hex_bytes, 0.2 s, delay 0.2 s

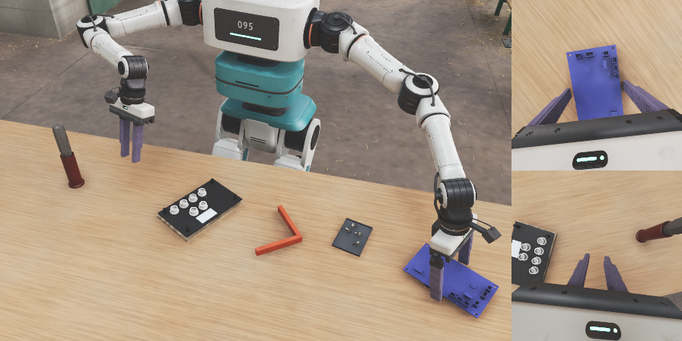R -356 774 1003, -15 97 -21, -82 0 57, 35. L 484 870 654, 21 97 -9, -71 9 -70, 128. Base. Camera 893, 1 64 77, 100 -1 0

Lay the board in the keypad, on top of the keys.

800800800800800800B947FE8008018007FC7FF346800800800
